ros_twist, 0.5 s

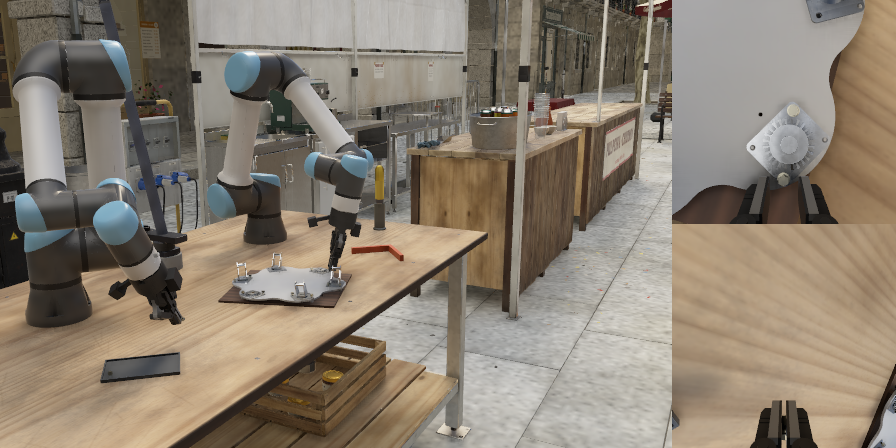R 429 -414 69, -5 52 -85, -45 75 49, 3. L 489 157 48, -19 -13 -97, -57 82 0, 21. Camera 1423 -1412 576, -49 84 -23, 86 50 -2

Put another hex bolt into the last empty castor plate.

right_twist: {linear: {x: 0.000, y: 0.149, z: 0.009}, angular: {x: 0.73, y: -0.82, z: 0.79}}
right_gripper: {position: 0.000}
left_twist: {linear: {x: 0.002, y: -0.002, z: 0.009}, angular: {x: 0.00, y: 0.00, z: 0.00}}
left_gripper: {position: 0.012}
